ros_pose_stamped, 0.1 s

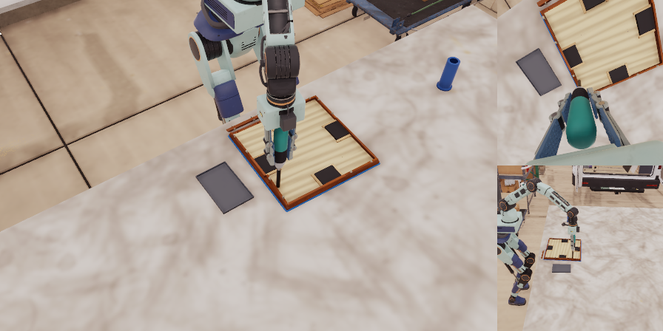R 584 -293 152, 4 0 -100, 22 98 1, 35. Base. Camera 1214 -796 1099, -53 34 -78, 56 83 -1
pose: {position: {x: 0.5839, y: -0.2930, z: 0.1524}, orientation: {x: 0.112, y: 0.994, z: 0.002, w: 0.019}}
gripper: {position: 0.0351}
base: {forward: 0.0000, left: 0.0000, turn_left: 0.000}

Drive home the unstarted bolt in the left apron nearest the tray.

pose: {position: {x: 0.5842, y: -0.2938, z: 0.1532}, orientation: {x: 0.111, y: 0.994, z: 0.002, w: 0.019}}
gripper: {position: 0.0002}
